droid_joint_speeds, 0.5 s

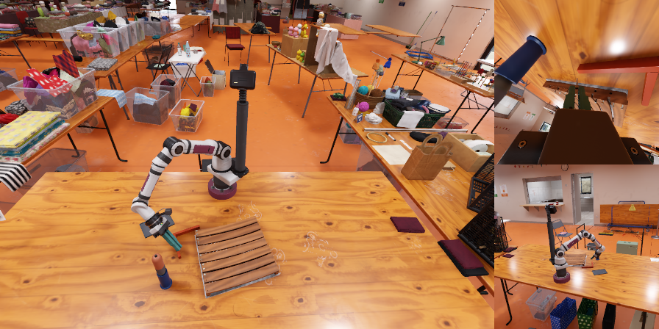R joints 0 55 86 29 75 -5, 423 168 68, -17 69 -70, -80 -51 -32, 6. Camera 667 728 979, -61 -50 -62, -66 75 5

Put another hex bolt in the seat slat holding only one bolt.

[-0.28, 0.42, -0.18, 0.79, 0.48, 0.20, 1.00]
